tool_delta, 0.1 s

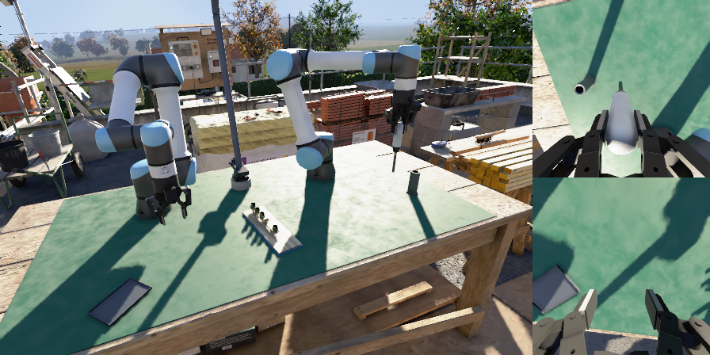R -324 504 812, 0 100 1, 86 0 50, 60. L 506 351 1143, 0 100 -2, -98 -1 -19, 32. Camera 676, -2 43 90, 100 5 0

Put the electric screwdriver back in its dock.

R500500500500500500500 L491452499501500501490
